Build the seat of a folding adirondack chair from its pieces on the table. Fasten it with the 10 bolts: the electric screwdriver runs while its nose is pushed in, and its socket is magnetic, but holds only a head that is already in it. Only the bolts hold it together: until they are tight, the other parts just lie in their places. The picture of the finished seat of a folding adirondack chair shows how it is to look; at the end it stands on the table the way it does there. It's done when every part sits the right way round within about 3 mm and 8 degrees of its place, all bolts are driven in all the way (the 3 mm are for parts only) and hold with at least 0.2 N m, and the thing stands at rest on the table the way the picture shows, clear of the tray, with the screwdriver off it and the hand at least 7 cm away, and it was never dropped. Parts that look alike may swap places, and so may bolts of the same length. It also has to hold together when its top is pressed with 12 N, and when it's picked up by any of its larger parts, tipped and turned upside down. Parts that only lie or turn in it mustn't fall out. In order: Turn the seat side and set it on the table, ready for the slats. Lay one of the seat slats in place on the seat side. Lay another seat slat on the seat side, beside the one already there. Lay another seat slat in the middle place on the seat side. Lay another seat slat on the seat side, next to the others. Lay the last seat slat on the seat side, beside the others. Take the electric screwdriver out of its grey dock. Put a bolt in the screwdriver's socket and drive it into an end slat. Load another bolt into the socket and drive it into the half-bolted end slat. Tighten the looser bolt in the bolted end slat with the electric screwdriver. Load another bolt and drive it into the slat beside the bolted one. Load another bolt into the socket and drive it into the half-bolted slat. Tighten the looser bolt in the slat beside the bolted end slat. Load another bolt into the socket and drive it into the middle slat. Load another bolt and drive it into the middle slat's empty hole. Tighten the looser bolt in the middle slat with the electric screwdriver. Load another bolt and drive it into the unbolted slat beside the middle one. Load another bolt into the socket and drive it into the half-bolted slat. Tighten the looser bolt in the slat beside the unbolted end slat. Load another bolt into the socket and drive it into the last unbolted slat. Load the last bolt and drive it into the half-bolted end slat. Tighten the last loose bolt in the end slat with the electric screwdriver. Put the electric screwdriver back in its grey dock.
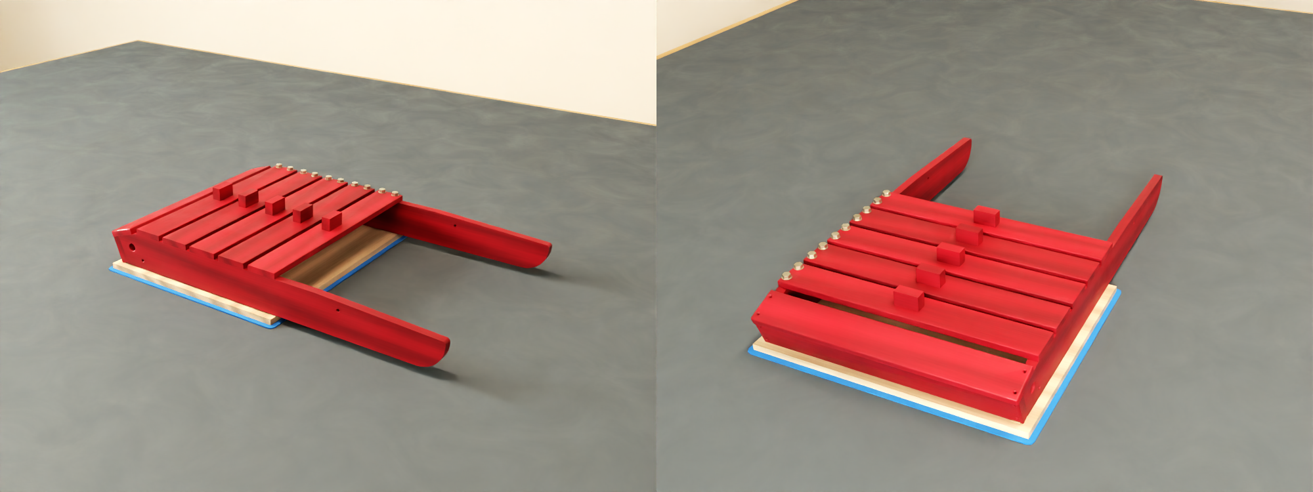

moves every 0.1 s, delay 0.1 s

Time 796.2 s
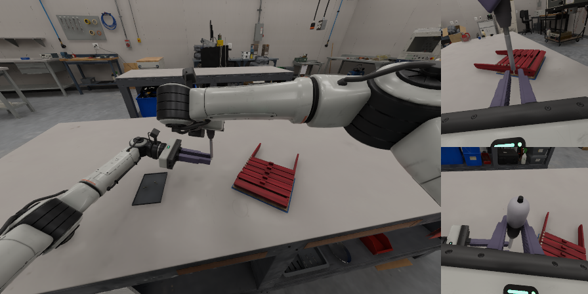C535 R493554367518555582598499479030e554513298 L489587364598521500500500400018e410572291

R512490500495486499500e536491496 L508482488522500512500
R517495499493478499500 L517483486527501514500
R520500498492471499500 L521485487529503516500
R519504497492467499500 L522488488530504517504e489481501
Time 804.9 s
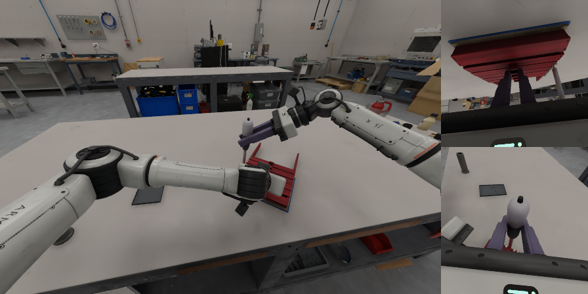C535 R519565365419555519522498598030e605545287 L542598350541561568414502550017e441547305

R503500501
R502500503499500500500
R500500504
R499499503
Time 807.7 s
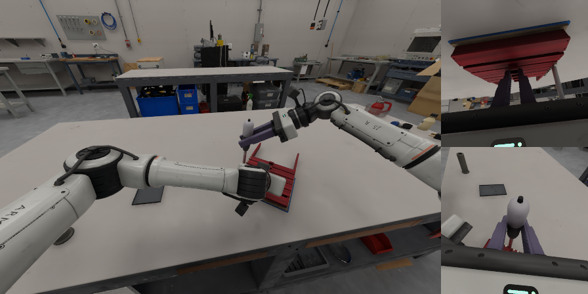C535 R520567365418554519521498598030e605546287 L542598351541561568414502550017e441548305

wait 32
R500504500
R500507500
R500508500
R500507500
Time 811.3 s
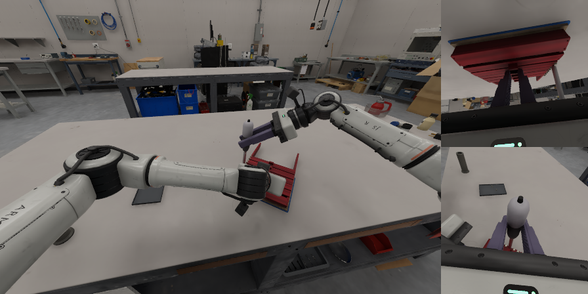C535 R520567365418554519521498598030e605547287 L542598351541561568414502550017e441548305

hold
hold
hold
hold
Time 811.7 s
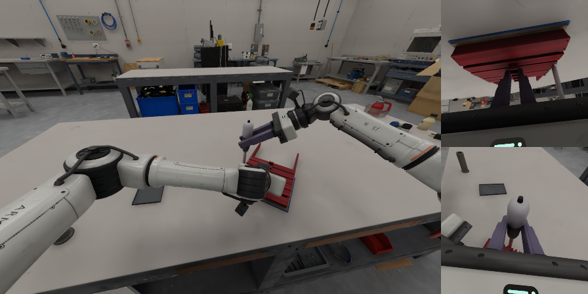C535 R520567365418554519521498598030e605547287 L542598351541561568414502550017e441548305

R500507500
hold
hold
hold
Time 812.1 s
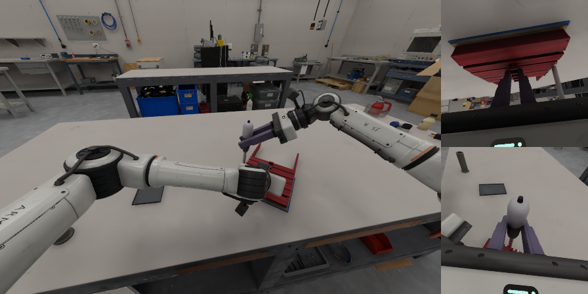C535 R520568365418554519522498598030e605547287 L542598351541561568414502550017e441548305

hold
L501500500
hold
hold
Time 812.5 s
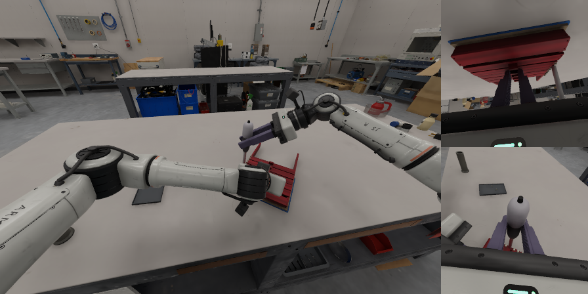C535 R520568365418554519521498598030e605547287 L542598351541561568413502550017e441548305

R499507501 L501500500
hold
L502500500
R500506500
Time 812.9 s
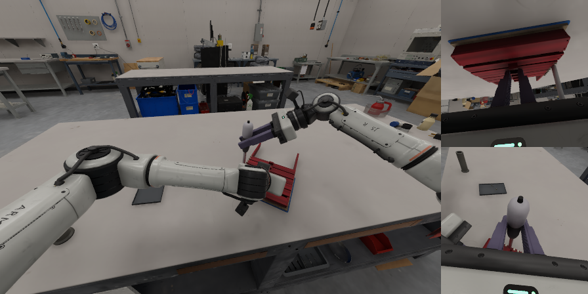C535 R520568365418555519521498598030e605547287 L542598351541561568413502550017e441547305

hold
hold
hold
hold
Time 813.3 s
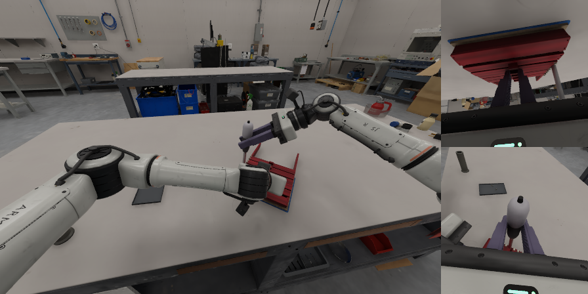C535 R520568365418554519521498598030e605547287 L542598351540561568413502550017e441547305

hold
R500507500
hold
hold
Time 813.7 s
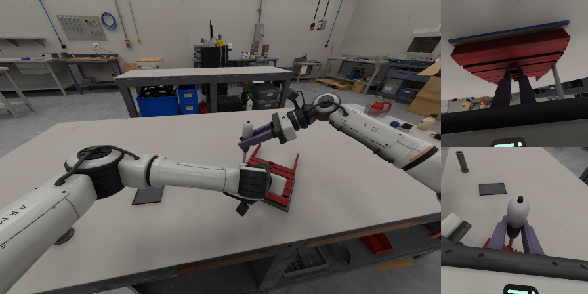C535 R520568365418554519521498598030e605547287 L542598351540561568413502550017e441547305

hold
hold
hold
hold
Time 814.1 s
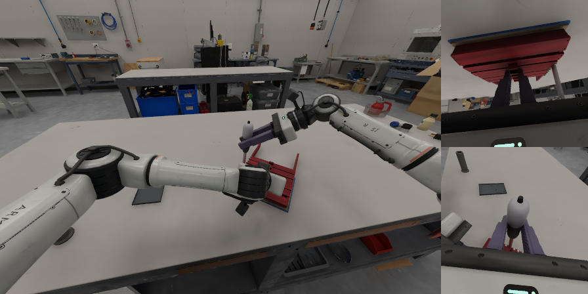C535 R520568365418554519521498598030e605547287 L542598351541561568413502550017e441547305

R499506500
hold
R499507500
hold
